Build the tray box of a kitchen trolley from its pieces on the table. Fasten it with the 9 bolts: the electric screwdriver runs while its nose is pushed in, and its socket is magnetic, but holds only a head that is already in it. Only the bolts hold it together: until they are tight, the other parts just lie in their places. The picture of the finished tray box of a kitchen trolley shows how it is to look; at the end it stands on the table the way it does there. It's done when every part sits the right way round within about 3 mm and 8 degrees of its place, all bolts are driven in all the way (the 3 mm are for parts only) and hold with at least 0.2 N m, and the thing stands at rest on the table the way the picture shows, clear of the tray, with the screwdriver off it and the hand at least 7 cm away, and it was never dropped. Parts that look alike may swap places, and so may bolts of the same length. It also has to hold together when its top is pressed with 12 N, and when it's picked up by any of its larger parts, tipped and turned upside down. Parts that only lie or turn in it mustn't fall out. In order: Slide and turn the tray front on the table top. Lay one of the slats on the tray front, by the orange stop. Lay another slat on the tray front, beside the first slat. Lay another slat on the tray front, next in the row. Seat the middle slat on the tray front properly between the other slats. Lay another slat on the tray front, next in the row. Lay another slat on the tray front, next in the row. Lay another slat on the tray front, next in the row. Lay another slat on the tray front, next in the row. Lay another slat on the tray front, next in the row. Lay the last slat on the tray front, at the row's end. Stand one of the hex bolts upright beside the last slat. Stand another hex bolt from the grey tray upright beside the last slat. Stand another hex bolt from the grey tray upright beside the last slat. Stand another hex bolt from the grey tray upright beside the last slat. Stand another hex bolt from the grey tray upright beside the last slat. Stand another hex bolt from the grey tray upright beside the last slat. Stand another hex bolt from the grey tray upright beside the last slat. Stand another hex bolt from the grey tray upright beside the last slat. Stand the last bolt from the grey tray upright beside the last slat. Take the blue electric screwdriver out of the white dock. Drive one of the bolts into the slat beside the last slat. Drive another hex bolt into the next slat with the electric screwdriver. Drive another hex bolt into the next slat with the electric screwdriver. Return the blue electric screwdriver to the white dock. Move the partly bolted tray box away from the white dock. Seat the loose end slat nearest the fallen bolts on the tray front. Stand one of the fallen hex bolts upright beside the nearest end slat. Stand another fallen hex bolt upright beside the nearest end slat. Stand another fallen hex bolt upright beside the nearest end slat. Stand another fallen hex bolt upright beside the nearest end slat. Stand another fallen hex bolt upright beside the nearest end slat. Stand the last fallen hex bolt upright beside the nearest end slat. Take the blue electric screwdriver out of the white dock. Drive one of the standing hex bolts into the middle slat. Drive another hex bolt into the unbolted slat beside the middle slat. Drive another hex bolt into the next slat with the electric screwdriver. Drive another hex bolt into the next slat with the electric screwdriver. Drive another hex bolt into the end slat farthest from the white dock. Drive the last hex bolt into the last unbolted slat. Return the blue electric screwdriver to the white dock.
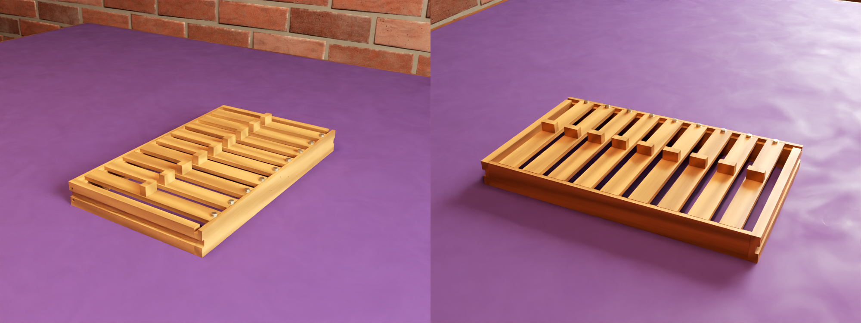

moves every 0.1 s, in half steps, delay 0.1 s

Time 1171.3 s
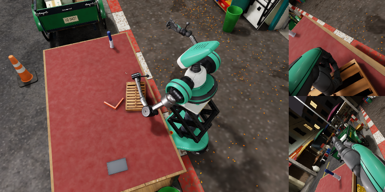C555 R550809661401496486486497599000t564596580i523580605m505584611r487578605l468568591e646861590 L484887555504600494501494400000t518461606i519448607m506457571r490460563l479461557e506858457

L500504500
hold
hold
Lt499500500
hold
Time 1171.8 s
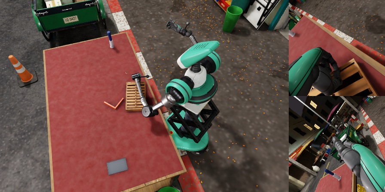C555 R550809661401496486486497599000t564596580i523580605m505584611r487578605l468568591e646861590 L484888555504600494501494400000t518461606i519448607m506457571r490460563l479461557e507859457

L502500499
L502502499
L500504500
hold
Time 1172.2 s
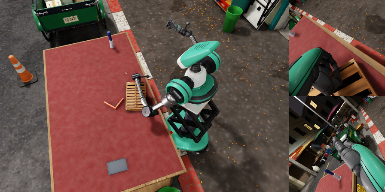C555 R550809661401496486486497599000t564596580i523580605m505584611r487578605l468568591e646861590 L484888555504600494501494400000t517461606i519448607m506457571r490460563l479461557e507859457

L500502500
hold
L500502500
hold
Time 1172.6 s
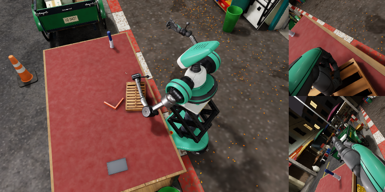C555 R550809661401496486486497599000t564596580i523580605m505584611r487578605l468568591e646861590 L484888555504600494501494400000t517461606i519448607m506457571r490460563l479461557e507859457

L500502500
hold
L502502499
hold
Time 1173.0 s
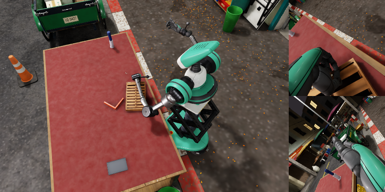C555 R550809661401496486486497599000t564596580i523580605m505584611r487578605l468568591e646861590 L484889555504600494501494400000t517461606i519448607m506457571r490460563l479461557e507859457

hold
L500500500
hold
hold
hold
